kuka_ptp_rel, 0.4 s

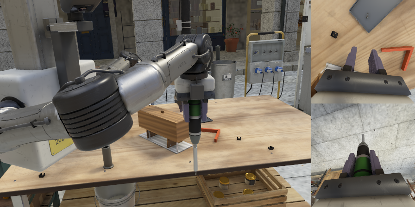R joints 105 9 -83 90 105 -99 -34, 468 53 384, 0 -1 -100, 88 47 0, 33. L joints 71 112 -101 83 88 -54 54, 170 815 116, 4 24 -97, 98 -19 0, 32. Torso joints 302. Base. Camera 664 -569 629, -42 85 -30, 90 43 -6

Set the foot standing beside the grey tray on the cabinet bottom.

R: GRIP(0.5)
L: PTP_REL {A1 3.90, A2 -4.21, A3 -14.11, A4 -13.66, A5 10.95, A6 11.33, A7 -14.25}
